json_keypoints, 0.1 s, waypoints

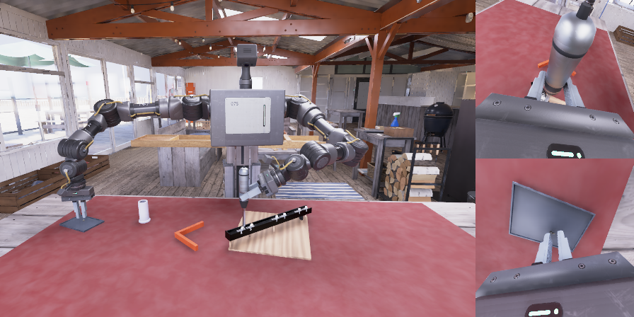R 274 -734 32, 0 0 -100, 5 -100 0, 13. L 501 -70 181, -8 -88 -47, -100 9 0, 35. Base. Camera 1359 -188 527, -96 11 -24, 11 99 0
{"right": {"points": [274.2, -733.7, 152.0, 273.2, -717.2, 32.0, 274.9, -750.0, 31.9]}, "left": {"points": [509.9, 35.0, 237.5, 473.3, -68.1, 181.0, 528.4, -72.8, 181.0]}, "base": [0.0, 0.0, 0.000]}

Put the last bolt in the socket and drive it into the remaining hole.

{"right": {"points": [273.2, -735.0, 154.5, 268.2, -720.5, 34.6, 277.9, -749.3, 34.5]}, "left": {"points": [509.5, 35.9, 237.6, 490.6, -68.9, 181.4, 511.0, -70.6, 181.5]}, "base": [0.1, 0.0, 0.000]}
